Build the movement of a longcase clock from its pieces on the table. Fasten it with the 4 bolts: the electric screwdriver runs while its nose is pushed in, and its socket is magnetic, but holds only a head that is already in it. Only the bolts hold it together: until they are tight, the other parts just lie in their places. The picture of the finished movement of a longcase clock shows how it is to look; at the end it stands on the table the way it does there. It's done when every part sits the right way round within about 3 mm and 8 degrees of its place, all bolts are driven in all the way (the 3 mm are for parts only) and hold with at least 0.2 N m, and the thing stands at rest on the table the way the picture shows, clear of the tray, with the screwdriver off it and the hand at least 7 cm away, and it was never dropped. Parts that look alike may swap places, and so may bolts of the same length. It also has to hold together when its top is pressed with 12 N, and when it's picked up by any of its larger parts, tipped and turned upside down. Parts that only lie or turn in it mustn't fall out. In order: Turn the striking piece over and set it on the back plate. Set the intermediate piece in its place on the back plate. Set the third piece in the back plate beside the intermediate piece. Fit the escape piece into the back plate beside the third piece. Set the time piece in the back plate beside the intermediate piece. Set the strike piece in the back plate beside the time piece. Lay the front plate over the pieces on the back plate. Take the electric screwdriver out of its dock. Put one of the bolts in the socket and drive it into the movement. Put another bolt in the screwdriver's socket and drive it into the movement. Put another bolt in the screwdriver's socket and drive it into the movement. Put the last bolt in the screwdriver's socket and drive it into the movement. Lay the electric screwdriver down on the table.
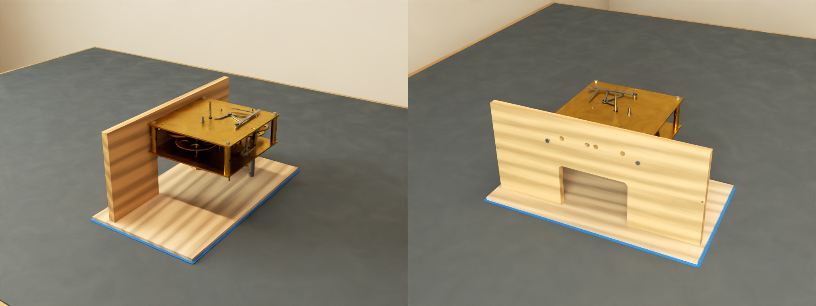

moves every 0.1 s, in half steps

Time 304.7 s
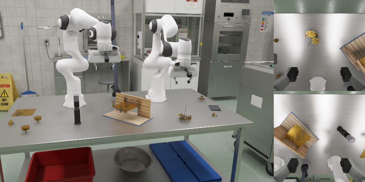C516 R451575634499600500403499474080e380505730 L579600652500600500403500474080e553508761

hold
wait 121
R496500498 L501504499501500501488
R482500498500504500500 L506518497507502502500
R463500496500508500500 L513538496515502505500
R441500495500514500500 L520560495527504508500
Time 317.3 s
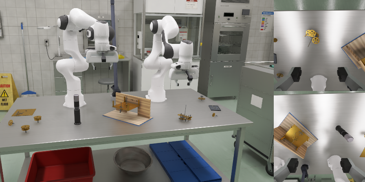C516 R446575634499600500402499478080e379505731 L581605651498600507403500475068e554509757

R422500493500518500500 L529578492534504510500
R407498491500522500500 L531590490541506511500
R401498491500522500500 L536594488543506514500
R397500489501522501500 L539596486548506516500
R401500491501522501500 L540592482548506516500
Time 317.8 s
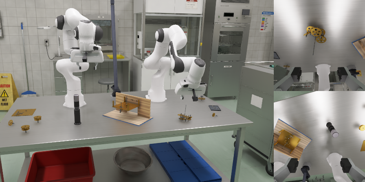C516 R422575632499600500400499497080e373505739 L590628648488589544402496480068e563525730

R411502493500520500500 L536584480545506516500
R427500495500518500500 L533568480538504514500
R449502495501512501500 L525546485528504509500
R468500497501508501500 L514528492518502505500
R486500500 L506510495
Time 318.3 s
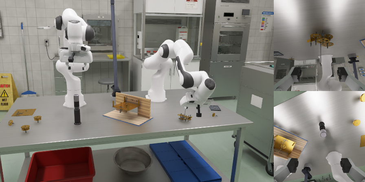C516 R407576631500600501400500509080e370505743 L596641644482574565402492482068e571552711

L503504500503500500500
L500498500
hold
R500500500
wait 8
L498506504
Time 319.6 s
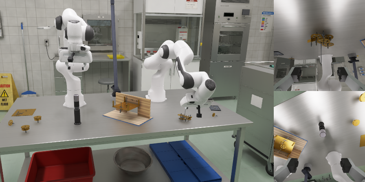C516 R407575631499600501400499509080e370505743 L596641644482573566402493482068e571553711

L495518515
L492532529
L487546542
L486552546
L486548543
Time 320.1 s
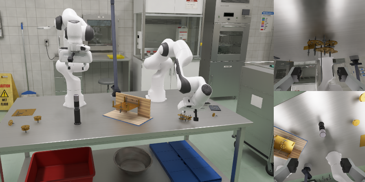C516 R407576631499600501400499509080e370505743 L593652653482573566402493482068e570549713

L490536534
L494524522
L497518517
L497514514
L497516514
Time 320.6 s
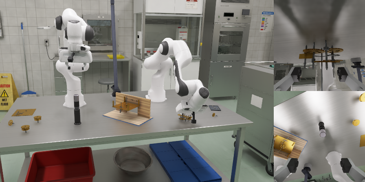C516 R407576631499600501400499509080e370505743 L592658659482573566402493482068e570547714

L497514514
L498512510
hold
hold
hold
L499500501
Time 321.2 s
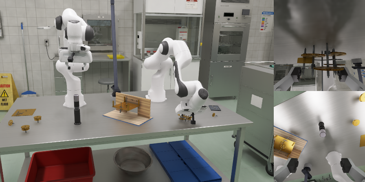C516 R407575631499600501400499509080e370505743 L592660660482573566402493482068e570546714

hold
hold
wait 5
L501498499
hold
L501498499
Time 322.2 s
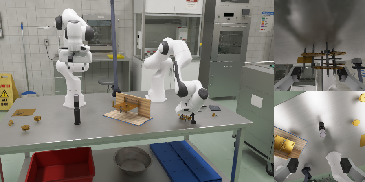C516 R407575631499600501400499509080e370505743 L592659660482573566402493482068e570546714

hold
hold
hold
hold
L500500500500500500460
L500500500500500500460
L500500500500500500460
L500500500500500500460
L500500500500500500490
L500500500500500500490
L500500500500500500490
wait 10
L500498500
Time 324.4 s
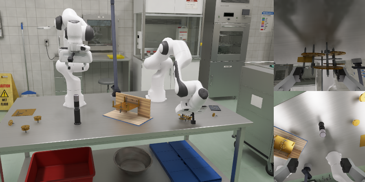C516 R407575631499600501400499509080e370505743 L592659660482573566402493482062e570546714

L500490500
L500478500
L500468500500500500490
L500464500500500500460
L500502500500500500460
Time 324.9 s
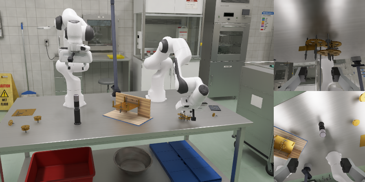C516 R407575631499600501400499509080e370505743 L592653660482573565402493482038e569543716

L500516500500500500460
L498518504501500501469
hold
hold
hold
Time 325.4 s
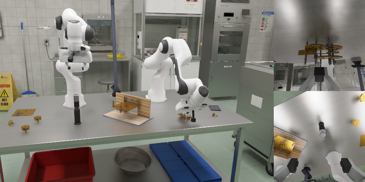C516 R407575631499600501400499509080e370505743 L592656660482573566402492482000e570544715

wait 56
L500498497500500500540
L503488489500500500540
L505478482500502500540
L503466480499512499540
L498464483496526496540
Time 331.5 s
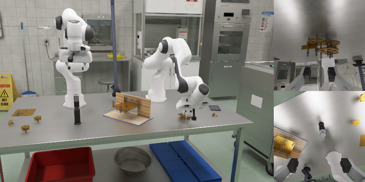C516 R407576631499600501400499509080e370505743 L592651657486574566401493487039e569544715

L488468493492544494529
L483482502490556493500
L480490508489564491500
L480494508489566491500
L477496508496566490500
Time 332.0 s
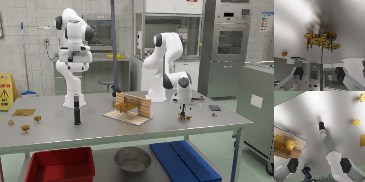C516 R407575631499600501400499509080e370505743 L588647657520579558406499533061e560533721

L476500506505564487500
L473502503512564483500
L473502501516562482500
L472508502519560482500
L474514502519554482500
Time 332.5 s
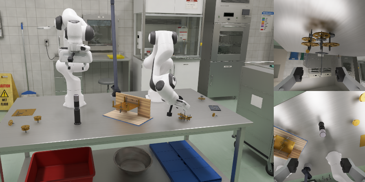C516 R407575631499600501400499509080e370505743 L581648658562567541443502582061e551530723

L479520501513542485500
L486520500509528489500
L494512500506514495500
hold
L500500500
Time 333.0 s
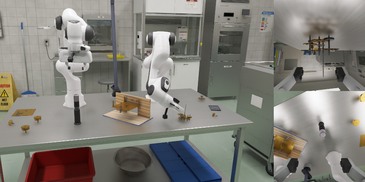C516 R407576631499600501400499509080e370505743 L578651658573560533458500591061e547531722

hold
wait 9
L504502502
L513508505
L519514509
L522518512
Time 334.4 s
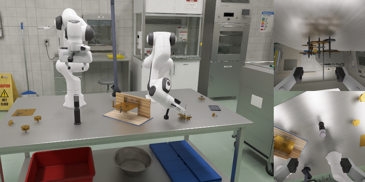C516 R407575631499600501400499509080e370505743 L581653660573560534458500591061e548532721

L521516511
L518512508
L514510506
L514510506
L514512506
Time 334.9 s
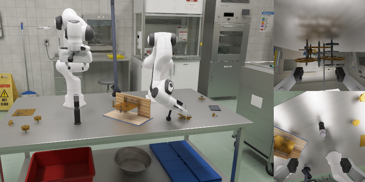C516 R407575631499600501400499509080e370505743 L586656662573560534458500591061e549533721

L513510505
L510508505
hold
hold
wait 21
L497502500
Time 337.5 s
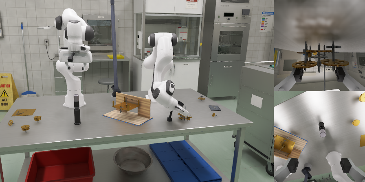C516 R407575631499600501400499509080e370505743 L587657662573560534458500591061e550533720

hold
hold
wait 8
L500500500500500500460
L500500500500500500460
L500500500500500500460
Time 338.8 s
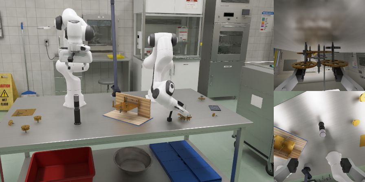C516 R407575631499600501400499509080e370505743 L587658662573560533458500591052e550533720

L500500500500500500460
L500500500500500500490
L500500500500500500490
L500500500500500500490
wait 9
L500494500
L500484500
L500472500
L500466500
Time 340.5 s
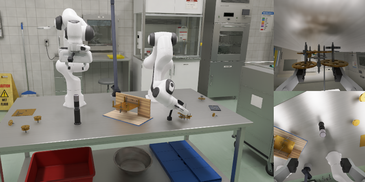C516 R407576631499600501400499509080e370505743 L587655662573560533458500591052e550531722

L500468500
L500472500
L500482500
L500490500
hold
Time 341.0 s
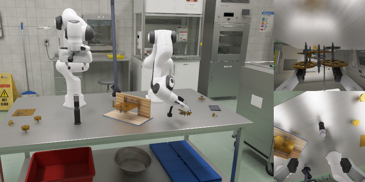C516 R407576631499600501400499509080e370505743 L587649662573560533458500591052e550528725

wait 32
R500500500500500500473
R510504502502498496500 L500490500
R525508507504496493500 L499474501503498500500
R549516514506492486500 L497452508507490502500
R571522521508488479500 L492436518515478505500
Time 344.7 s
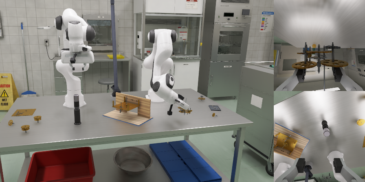C516 R412577632504600503400504506053e370505742 L587644663572559537456498590052e549526727

R585528524511484473500 L485426528525466509500
R595532526514482471500 L479426536534456512500
R601532529514482468500 L473430539536450515500
R604532529512482466500 L469438537538448520500
R604528526511482465500 L465444533536448524500
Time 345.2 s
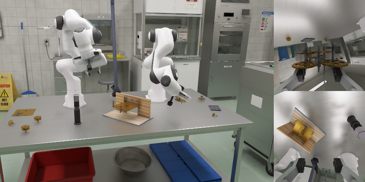C516 R437585639528595516405530492053e373505736 L581626672544552573429470564052e551526727

R605526525510484464500 L465448527535448525500
R607522526508484462500 L464450523532448528500
R605522528508484462500 L463452519529448531500
R605520528508482462500 L461456514526448533500
R607516529507484461500 L463458510523448536500
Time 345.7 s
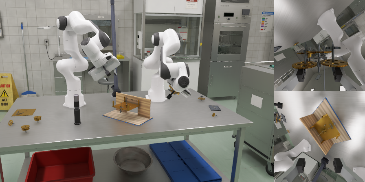C516 R464591646553580530421559482053e380506726 L571613677494535593423439518052e557532722

R608512528506484459500 L464460506519448537500
R608510525506486456500 L466460502516448540500
R608510522506486454500 L466464496511448541500
R608506522504488452500 L469466493509446541500
R608504522503490451500 L471466492503446541500
